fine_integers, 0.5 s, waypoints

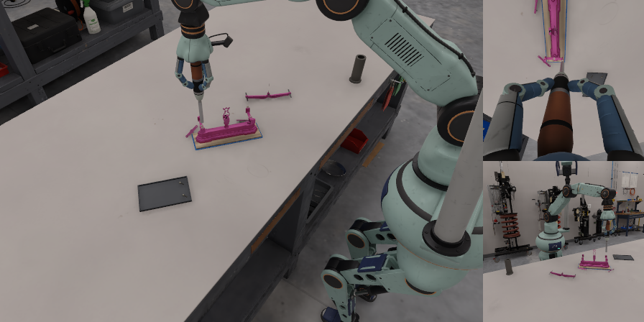R 602 180 248, 2 2 -100, -40 92 1, 22, tips 0 -25 145, 14 8 144, -15 8 144. Base. Camera -13 787 836, 42 -55 -73, -80 -60 -1
60240,17953,24786,-6396,30565,254,2242,0,-2459,14531,1397,775,14391,-1519,778,14364,0,0,0

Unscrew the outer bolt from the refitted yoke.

60414,17770,24653,3959,31021,400,727,-200,417,12963,-633,-503,12897,1384,-1719,11563,-1,4,0
